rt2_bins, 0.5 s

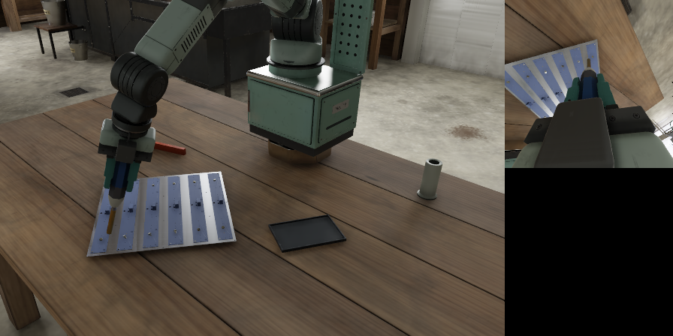R 616 36 162, 17 -27 -95, 78 -55 29, 31. Camera 975 748 609, -63 -61 -48, -70 72 0

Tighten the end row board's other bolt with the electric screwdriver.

0 128 128 124 128 128 128 255
